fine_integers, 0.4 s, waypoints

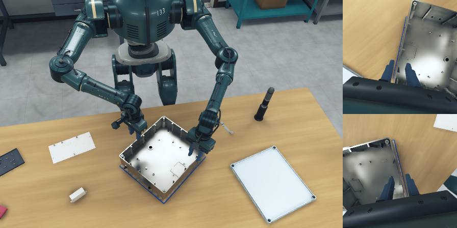R 484 -115 904, 1 0 -100, -79 -62 0, 31. L 637 117 904, 17 -20 -97, -79 -61 -1, 31. Base. Camera 1215 -150 1978, -60 16 -79, 20 98 4
48418,-11536,90381,28228,-13758,105,3086,63699,11713,90382,27049,-13243,3660,3079,0,0,0

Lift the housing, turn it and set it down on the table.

48586,-11269,83390,28224,-13751,95,1974,63922,11715,83542,27071,-13186,3564,1993,2,0,0
